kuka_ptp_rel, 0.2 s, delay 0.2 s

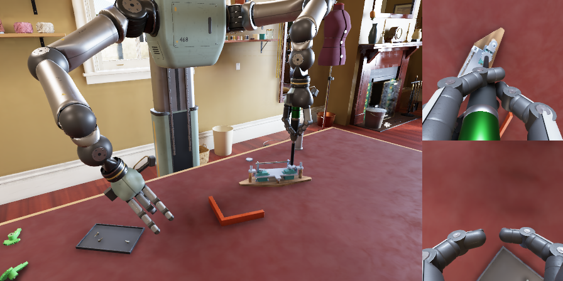R joints 40 60 -59 75 -67 12 94, 473 -365 816, 0 50 -87, 100 0 0, 14, tips 0 -17 128, 23 103 129, 0 15 130, -23 102 129. L joints 97 28 -113 97 -70 3 -22, 536 148 959, 2 1 -100, 100 0 2, 22, tips 0 10 145, 23 5 140, 0 -30 149, -23 3 141. Torso joints 820. Base. Camera 1122 -569 1256, -79 50 -35, 54 84 -2

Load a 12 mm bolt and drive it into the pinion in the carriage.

R: GRIP(14.2)
L: PTP_REL {A1 -0.17, A2 -0.05, A3 -0.06, A4 -0.12, A5 0.12, A6 -0.11, A7 -0.06}
L: GRIP(7.2)
